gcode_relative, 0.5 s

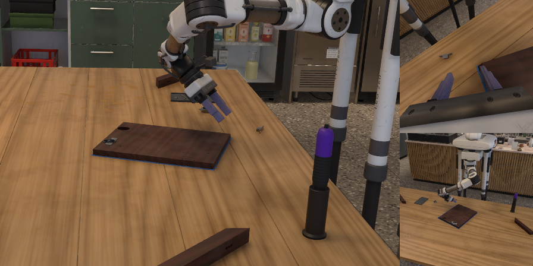R 472 -111 56, -64 32 -70, 45 89 0, 62. Base. Camera 808 1668 591, -14 -94 -31, -99 14 5

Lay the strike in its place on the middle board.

G91 G1 X-66.0 Y-26.9 Z-0.3 A1.8 B3.3 C-1.2 S62.1
